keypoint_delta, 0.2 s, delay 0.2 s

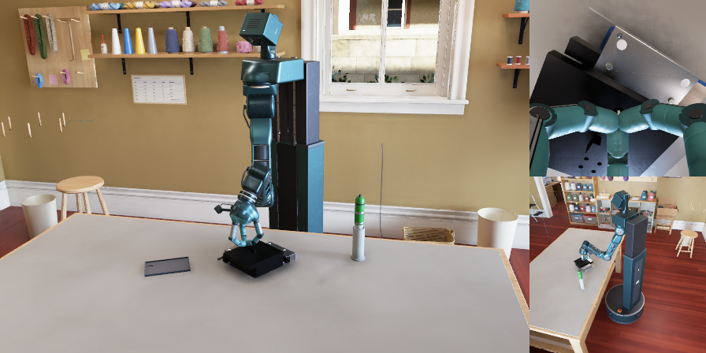R -82 719 1503, 0 100 0, 74 0 67, 0, tips 0 -8 137, 8 5 136, -7 4 136. Base. Camera 1548, -1 30 95, 100 3 0

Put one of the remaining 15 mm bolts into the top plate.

R499503501497500496504500502t500501500i498499499m502499499 B500500500
